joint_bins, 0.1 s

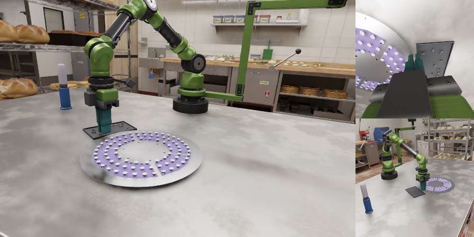R joints 36 47 35 88 -48 64 10, 470 -106 32, 0 1 -100, -33 -94 -1, 6. Camera 933 319 263, -88 -36 -30, -39 92 5

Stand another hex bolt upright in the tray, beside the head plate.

128 128 128 128 128 128 128 18
